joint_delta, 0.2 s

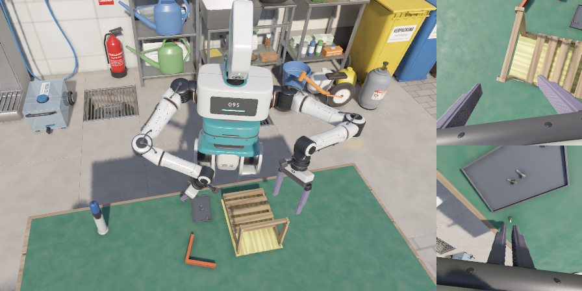R joints 67 30 -101 105 -110 101 13, 326 -207 41, -17 -41 -89, 92 -39 0, 11. L joints 92 59 -83 113 -95 83 2, 489 234 280, 29 -12 -95, -77 -62 -16, 116. Torso joints 408. Base. Camera 1306 -53 1395, -71 0 -71, -5 100 4

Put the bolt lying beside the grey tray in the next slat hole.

R507478482480509506499500 L500500500500500500499500 B500500500
